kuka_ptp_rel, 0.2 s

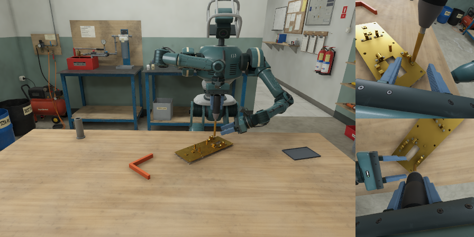R joints 103 28 -99 103 -80 84 -110, 436 -77 960, 2 0 -100, 5 -100 0, 37. L joints 45 26 -60 82 110 -60 106, 443 -34 831, -18 -88 -44, -98 21 0, 56. Torso joints 358. Base. Camera 1585 -283 1347, -93 1 -37, 0 100 0

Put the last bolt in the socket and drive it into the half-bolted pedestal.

R: PTP_REL {A1 -0.29, A2 -0.01, A3 -0.16, A4 0.07, A5 -0.31, A6 -0.25, A7 0.08}
R: GRIP(27.2)
